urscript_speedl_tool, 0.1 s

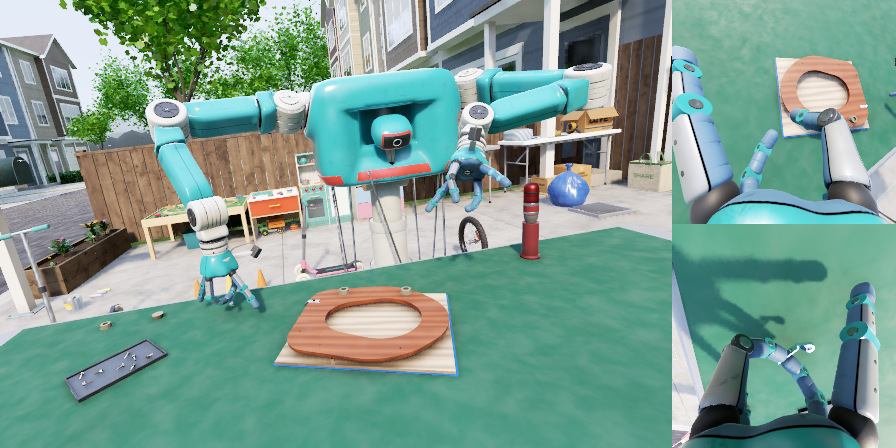R -299 352 750, 0 100 0, -41 0 -91, 0, tips 0 -5 110, 85 0 117, 0 5 110, -81 0 120. L 241 169 710, -36 71 -61, -73 -62 -28, 23, tips 0 18 123, 96 0 108, 0 -18 123, -96 0 109. Base. Camera 382, -3 25 97, 99 12 0

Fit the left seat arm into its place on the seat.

speedl(in_tool([-0.002, 0.006, -0.024, 0.00, 0.00, 0.00]), a=5) # right
rq_move(255) # right
set_thumb([0.000, 0.000, 0.000]) # right
set_index([0.000, 0.000, 0.000]) # right
set_middle([0.000, 0.000, 0.000]) # right
set_ring([-0.016, 0.000, -0.014]) # right
speedl(in_tool([0.000, 0.000, 0.000, 0.00, 0.00, 0.00]), a=5) # left
rq_move(207) # left
set_thumb([0.000, 0.000, 0.000]) # left
set_index([0.000, 0.000, 0.000]) # left
set_middle([0.000, 0.000, 0.000]) # left
set_ring([0.000, 0.000, 0.000]) # left
set_base([0.000, 0.000, 0.00])
